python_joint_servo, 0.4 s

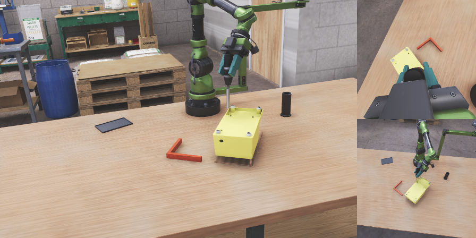R joints -35 -5 -14 114 -64 78 77, 369 -5 281, 37 -50 -78, -86 -51 -8, 37. Camera 1510 -410 604, -91 17 -38, 21 97 -7
arm.servo_j([-0.611, -0.081, -0.249, 1.984, -1.125, 1.353, 1.342])
arm.gripper.move(0.037)

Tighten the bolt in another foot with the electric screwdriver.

arm.servo_j([-0.645, -0.061, -0.164, 1.911, -1.104, 1.762, 1.440])
arm.gripper.move(0.000)
